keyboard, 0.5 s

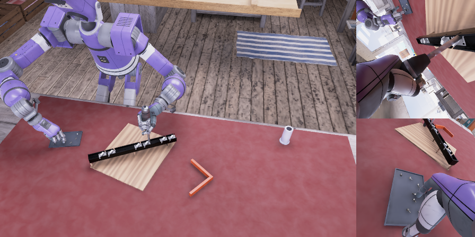R -603 1057 947, -12 98 13, 94 16 -30, 50, tips 15 3 125, 15 91 126, 6 43 74, -10 40 66. L -141 904 835, -1 19 -98, 99 -15 -4, 0, tips 37 -65 103, 20 -35 71, 6 -35 70, -9 -31 65. Base. Camera 1082, 0 70 72, 100 1 0

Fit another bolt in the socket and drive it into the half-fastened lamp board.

R> d2 w13
